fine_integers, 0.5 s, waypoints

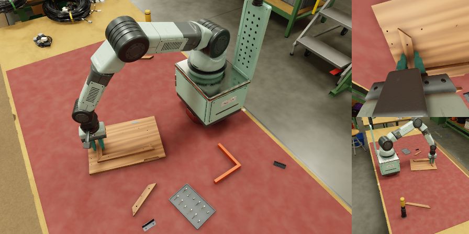R 518 -50 789, 0 0 -100, -96 28 0, 22. Camera 552 655 1690, -33 -57 -76, -86 51 -1
51820,-5036,78856,18861,-25114,26,2213

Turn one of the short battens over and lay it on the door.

51734,-5127,78615,18861,-25114,26,3413
